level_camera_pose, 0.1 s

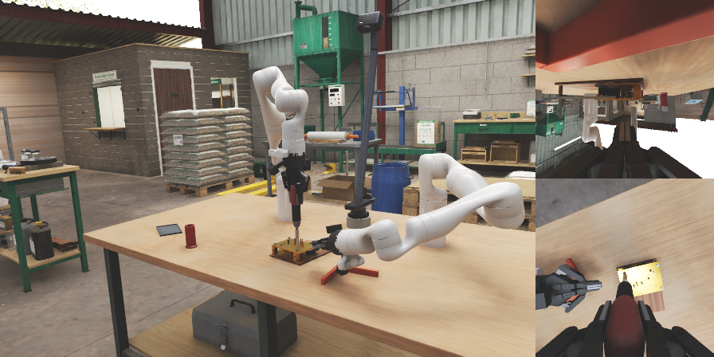R 77 307 1361, 0 100 1, -51 0 86, 35. L 138 451 1295, -48 29 83, -86 0 -51, 0. Camera 1297, -1 18 98, 100 5 0
R519577590500600501449500586035 L535613574452529583414500449000

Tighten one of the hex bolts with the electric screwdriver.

R519577589501600499449501586026
